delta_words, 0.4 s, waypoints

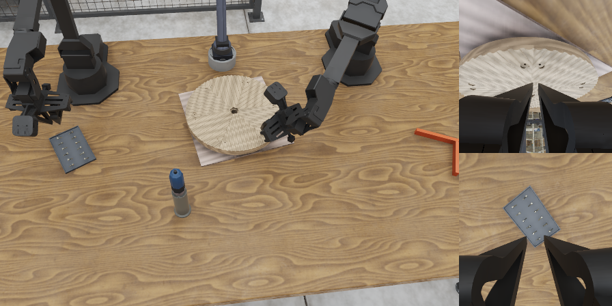R -456 825 631, 1 100 10, 100 -1 0, 21. L 121 901 680, -50 76 41, -71 -9 -70, 6. Camera 1744, 2 84 55, 100 -2 0

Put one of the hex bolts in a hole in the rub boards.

R left 18 down 30 tipaway 8 cw 18 tipright 4 close 11 L right 44 up 30 near 11 tipnear 8 cw 4 open 1
